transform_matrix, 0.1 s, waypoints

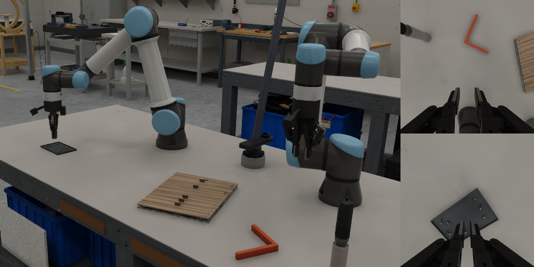R 468 -753 72, 3 3 -100, -61 -79 -4, 10. L 399 432 271, 1 1 -100, 0 -100 -1, 28. Camera 1555 1042 698, -72 -62 -29, -66 75 3
right matrix: 0.793 -0.609 0.025 0.468 -0.610 -0.792 0.026 -0.753 0.004 -0.036 -0.999 0.072; gripper: 0.010
left matrix: 1.000 -0.001 0.013 0.399 -0.001 -1.000 0.011 0.432 0.013 -0.011 -1.000 0.271; gripper: 0.028

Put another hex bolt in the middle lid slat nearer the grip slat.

right matrix: 0.772 -0.635 0.036 0.474 -0.634 -0.772 -0.038 -0.791 0.052 0.007 -0.999 0.061
left matrix: 1.000 0.004 0.013 0.399 0.004 -1.000 0.009 0.432 0.013 -0.009 -1.000 0.271
